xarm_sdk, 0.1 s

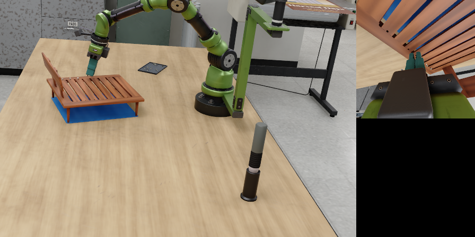R 501 -63 108, 22 -4 -97, 17 98 0, 6. Camera 432 1802 748, -14 -90 -40, -99 11 10
arm.set_servo_cartesian([501.3, -62.7, 107.6, -179.8, 13.0, 170.1])
arm.set_gripper_position(55)

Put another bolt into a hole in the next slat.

arm.set_servo_cartesian([501.2, -62.7, 104.4, -179.8, 12.9, 170.1])
arm.set_gripper_position(1)
